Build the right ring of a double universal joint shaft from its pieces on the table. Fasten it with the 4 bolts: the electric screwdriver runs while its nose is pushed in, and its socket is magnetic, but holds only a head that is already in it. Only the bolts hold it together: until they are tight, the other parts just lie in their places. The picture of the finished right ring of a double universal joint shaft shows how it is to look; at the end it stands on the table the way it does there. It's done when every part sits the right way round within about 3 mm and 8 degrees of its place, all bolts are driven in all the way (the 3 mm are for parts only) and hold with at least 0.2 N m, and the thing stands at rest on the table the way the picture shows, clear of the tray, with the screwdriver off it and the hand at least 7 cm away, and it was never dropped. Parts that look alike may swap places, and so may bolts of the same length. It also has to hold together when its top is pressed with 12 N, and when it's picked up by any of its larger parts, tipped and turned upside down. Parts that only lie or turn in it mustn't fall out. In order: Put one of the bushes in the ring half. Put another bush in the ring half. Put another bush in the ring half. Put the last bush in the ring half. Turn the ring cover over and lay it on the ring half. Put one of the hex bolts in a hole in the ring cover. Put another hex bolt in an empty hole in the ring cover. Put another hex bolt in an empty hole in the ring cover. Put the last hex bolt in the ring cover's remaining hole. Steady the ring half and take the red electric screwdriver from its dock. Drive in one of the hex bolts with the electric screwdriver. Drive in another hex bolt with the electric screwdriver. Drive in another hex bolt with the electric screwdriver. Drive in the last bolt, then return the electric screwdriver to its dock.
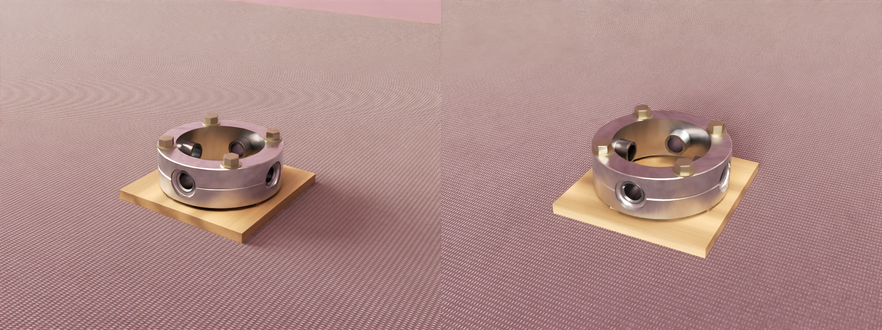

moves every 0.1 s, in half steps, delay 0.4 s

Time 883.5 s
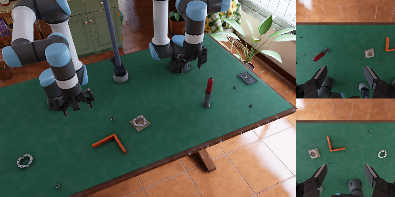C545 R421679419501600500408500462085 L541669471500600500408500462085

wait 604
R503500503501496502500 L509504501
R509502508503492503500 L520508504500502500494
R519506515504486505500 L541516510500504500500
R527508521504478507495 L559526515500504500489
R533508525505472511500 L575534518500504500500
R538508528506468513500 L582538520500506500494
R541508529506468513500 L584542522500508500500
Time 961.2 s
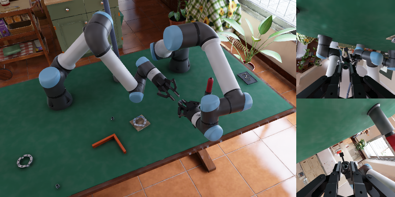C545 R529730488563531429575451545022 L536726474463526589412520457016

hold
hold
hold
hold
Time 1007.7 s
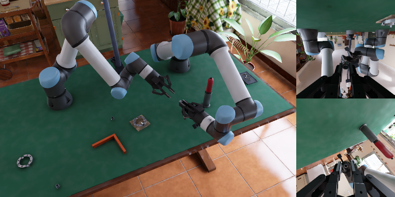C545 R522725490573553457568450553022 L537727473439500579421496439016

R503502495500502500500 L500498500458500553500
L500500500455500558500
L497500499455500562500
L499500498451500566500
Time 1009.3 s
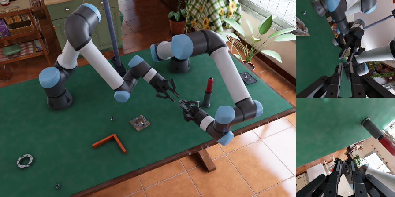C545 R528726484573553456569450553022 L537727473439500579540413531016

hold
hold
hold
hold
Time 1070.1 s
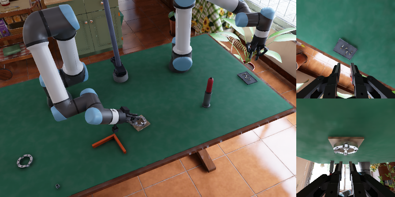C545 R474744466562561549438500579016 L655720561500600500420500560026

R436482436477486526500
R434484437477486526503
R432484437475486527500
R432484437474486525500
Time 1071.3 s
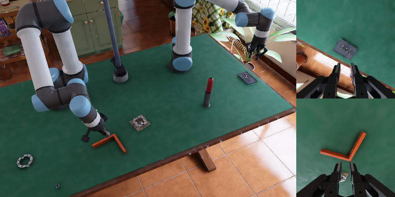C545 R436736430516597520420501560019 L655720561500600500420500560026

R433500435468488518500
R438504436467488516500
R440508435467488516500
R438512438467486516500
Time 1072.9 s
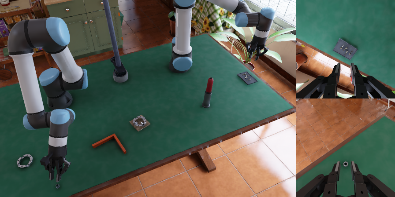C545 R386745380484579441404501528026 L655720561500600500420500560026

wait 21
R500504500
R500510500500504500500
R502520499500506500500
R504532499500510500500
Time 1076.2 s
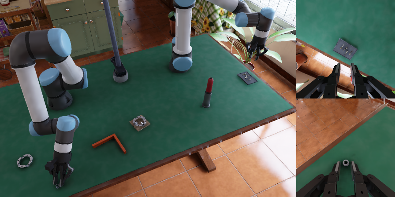C545 R386756380479579442406500534026 L655720561500600500420500560026

hold
hold
hold
hold
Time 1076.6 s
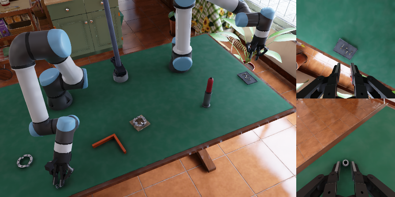C545 R386756380479579442406500534026 L655720561500600500420500560026

R500500500500500500481
hold
hold
hold
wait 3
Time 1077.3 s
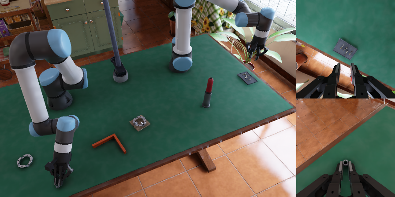C545 R386756380479579442406500534012 L655720561500600500420500560026

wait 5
R499494498
R499482498
R501464502
R504442505502500499500
R522440518510494497500
R545454538521488493500
R560468550527484492500
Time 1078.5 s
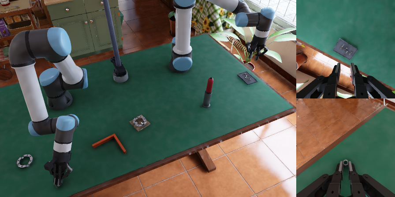C545 R386754380479579442406500534012 L655720561500600500420500560026

R565476555529480491500
R564480557531480492500
R565484559533480492500
R565484559534480494500
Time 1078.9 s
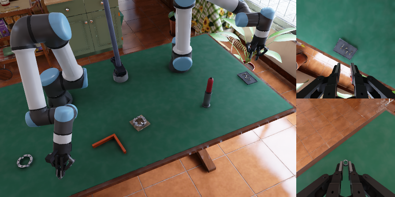C545 R393743385485584448404500529012 L655720561500600500420500560026

R562484558532480496500
R564484557532480496500
R564488557532482496500
R564492557531482499500
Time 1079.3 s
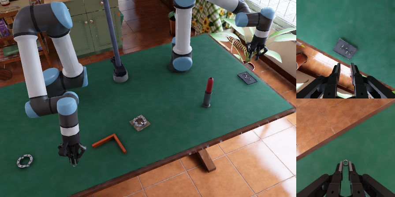C545 R407739398496594467401500514012 L655720561500600500420500560026

R564496557532480501500
R564500556532480501500
R564498557534480502500
R564498556533480504500
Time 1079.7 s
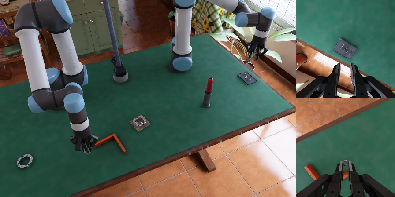C545 R421735411500599490400500500012 L655720561500600500420500560026

R567500554533480504500
R566502557533480504500
R564502557532482507500
R562502558530482507500
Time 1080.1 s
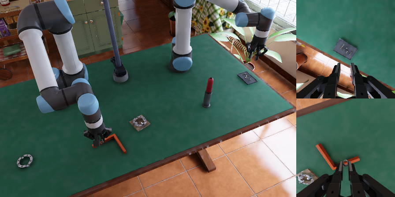C545 R435735424498599513401500485012 L655720561500600500420500560026

R562506556530480509500
R564510556531480511500
R564514556531482511500
R564514556531482511500
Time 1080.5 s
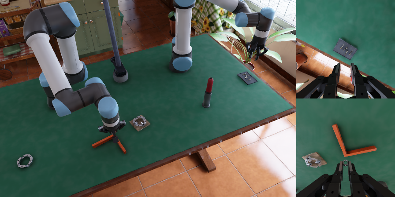C545 R449735437489594533404500470012 L655720561500600500420500560026

R566516557529480514500
R565516555528480514500
R564518557528482516500
R555526550526484515500
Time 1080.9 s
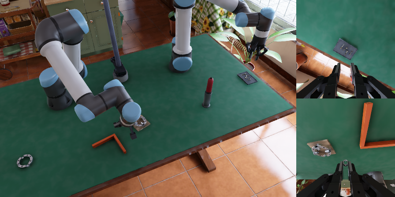C545 R462736450476583550410500457012 L655720561501600500420500560026

R541536537518488511500
R526538521513494507500
R511532507
R502520499
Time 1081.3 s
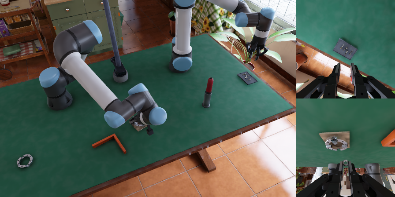C545 R476739462459568560417500444012 L655720561501600500420500560026

R499508498500500500500
hold
hold
hold
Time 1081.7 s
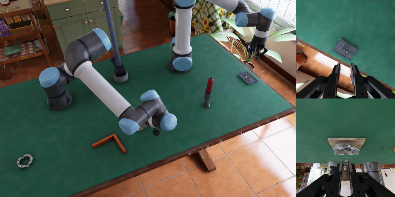C545 R481746466453562563420501440012 L655720561500600500420500560026

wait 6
R499500503
R494502508
R488506514
R482514522497500499500
R477520528
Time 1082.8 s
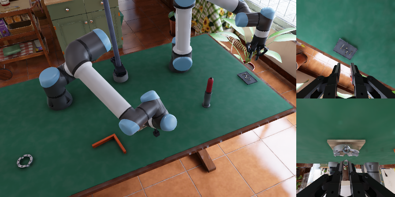C545 R480747466453562563420500440012 L655720561500600500420500560026

R485520519
R495516506
R498510501
R498504501
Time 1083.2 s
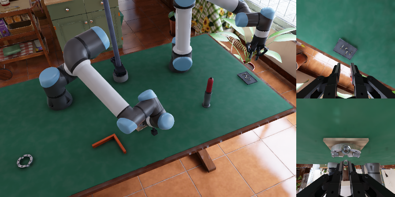C545 R477749470453562563420500440012 L655720561500600500420500560026

hold
R501500502
hold
R500500500
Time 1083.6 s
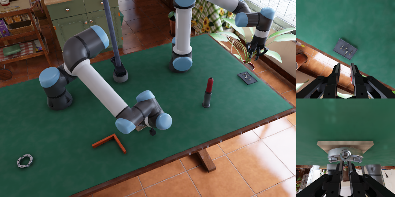C545 R476752472453562563420500440012 L654720561500600500420500560026

R501502497
hold
hold
R500502500
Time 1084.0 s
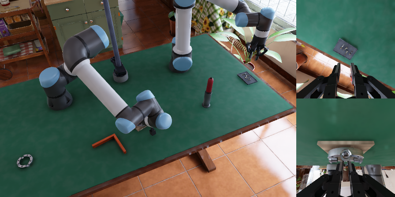C545 R476752472453562563420500440012 L655720561500600500420500560026

hold
R499502503
hold
R500500500
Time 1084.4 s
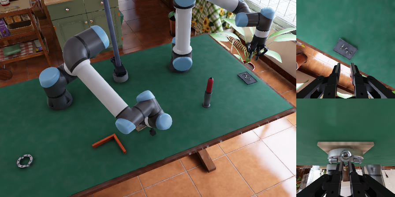C545 R476752472453562563420500440012 L655720561500600500420500560026

hold
hold
R502502499
hold
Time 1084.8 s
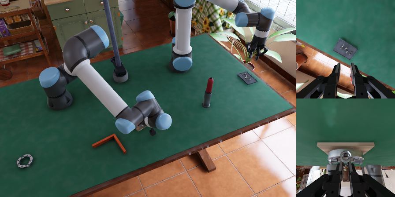C545 R476753472453562563420500440012 L655720561500600500420500560026

R500502500
R498502501
hold
hold
hold
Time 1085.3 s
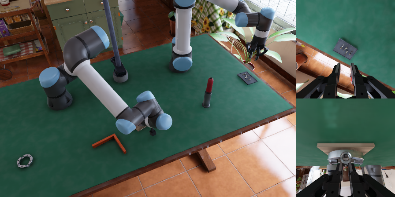C545 R476753472453562563420500440012 L655720561500600500420500560026

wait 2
R498500501500500500514
R498500501500500500504
hold
R501496497
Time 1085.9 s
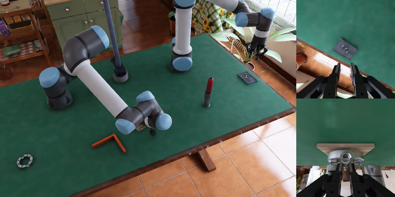C545 R476753472453562563420500440012 L655720561500600500420500560026

R506486492
R514474483
R521464474
R519464475
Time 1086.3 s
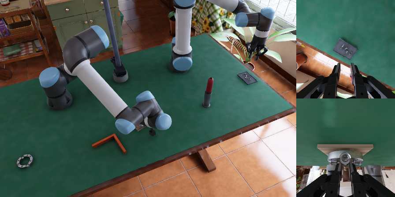C545 R476753472453562563420500440016 L655720561500600500420500560026

R513472481
R506486492
R501496497
R500500500
